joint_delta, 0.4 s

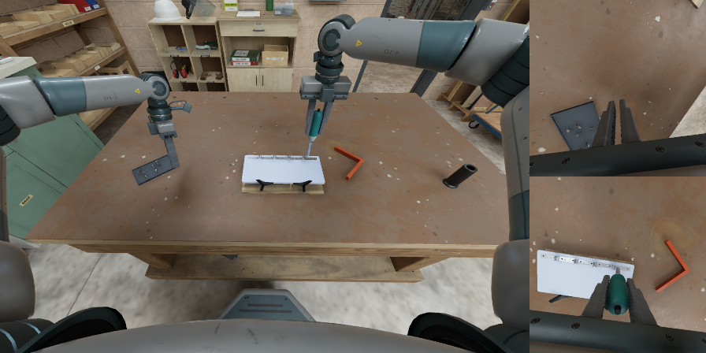R joints 106 30 -100 90 -77 88 -122, 651 -157 181, 0 0 -100, 1 -100 0, 32. L joints 99 45 -110 85 -73 91 -18, 598 349 63, -29 2 -96, -78 -57 23, 9. Torso joints 592. Base. Camera 133 2 552, 64 1 -77, 2 -100 0

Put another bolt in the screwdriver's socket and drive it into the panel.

R496500498502496496501468 L502506434415417567502501 T506 B500500500
